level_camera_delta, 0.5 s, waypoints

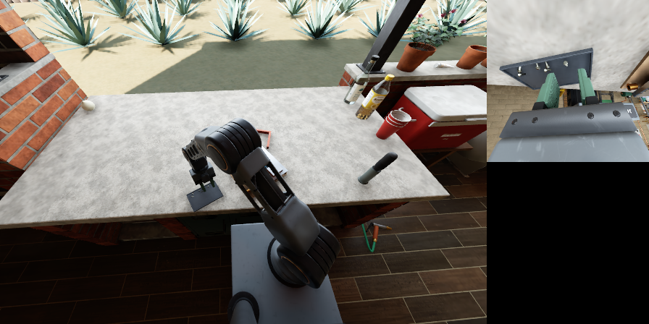R -165 677 356, 17 94 -30, 86 0 50, 34. Base. Head -4 54. Camera 716, 0 81 59, 100 0 0

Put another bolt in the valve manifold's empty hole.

R500505500500501500500 B500500500 E499500
